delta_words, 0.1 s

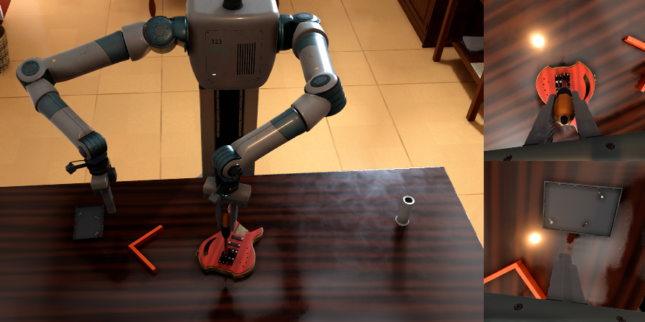R -396 1473 1306, 11 99 -10, -9 12 99, 0. L -12 1355 1146, -1 100 -1, -97 -1 26, 27. Base. Camera 1547, 2 69 72, 100 -3 0

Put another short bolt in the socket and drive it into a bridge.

R left 18 down 6 away 5 tipaway 3 cw 12 tipleft 1 open 1 L up 1 close 27 B500500500
